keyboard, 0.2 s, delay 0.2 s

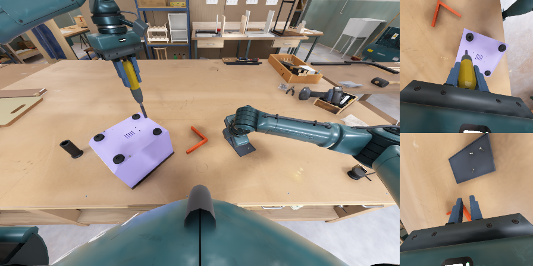R 132 425 388, 1 87 49, 29 47 -84, 17. L -209 183 402, 0 100 -1, -56 0 -83, 29. Base. Head 0 46. Camera 540, 0 72 69, 100 0 0

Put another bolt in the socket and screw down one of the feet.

R> d16 f8 w9 k4 e12 j3 L> a16 w14 x29
